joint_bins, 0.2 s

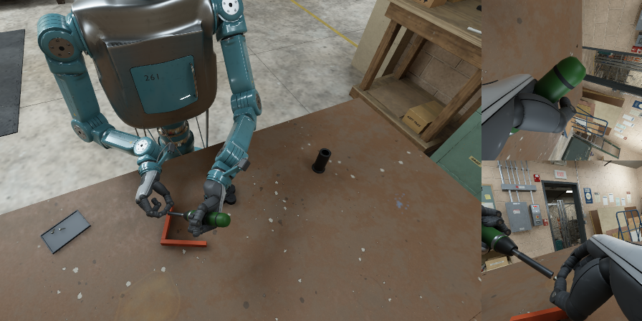R joints 7 12 -33 112 -61 -52 122, 536 -135 94, 83 33 -45, 51 -77 38, 0, tips 18 40 106, 20 52 107, 6 45 63. L joints 48 1 -38 75 55 -26 119, 649 -105 222, 31 -86 40, -63 13 76, 0, tips 35 -64 103, 20 -37 68, 5 -38 66. Torso joints 255. Base. Camera 893 -102 744, -54 28 -79, 43 90 3

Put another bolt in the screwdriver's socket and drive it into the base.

130 133 130 135 151 130 118 0 128 128 128 128 128 128 128 128 128 128 128 128 128 128 128 128 0 128 128 128 128 128 128 128 128 128 128 128 128 128
